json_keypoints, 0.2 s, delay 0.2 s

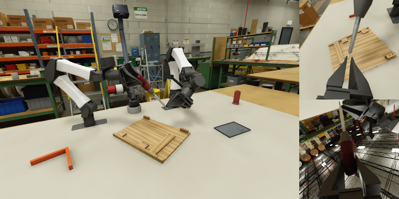R 269 -15 1025, 74 67 8, -67 71 23, 35. L 322 98 902, 24 -78 -57, -92 1 -39, 11. Camera 891 -222 1161, -88 34 -33, 38 93 -5
{"right": {"points": [180.1, -95.4, 1015.9, 286.9, -34.3, 1019.0, 250.2, 4.5, 1031.8]}, "left": {"points": [293.5, 192.1, 970.8, 307.3, 98.2, 895.7, 336.2, 97.9, 908.0]}}

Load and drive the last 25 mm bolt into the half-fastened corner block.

{"right": {"points": [166.2, -87.1, 1030.8, 266.2, -17.7, 1020.7, 235.4, 13.6, 1030.0]}, "left": {"points": [325.9, 216.5, 983.4, 339.8, 135.0, 893.7, 378.0, 129.5, 915.5]}}
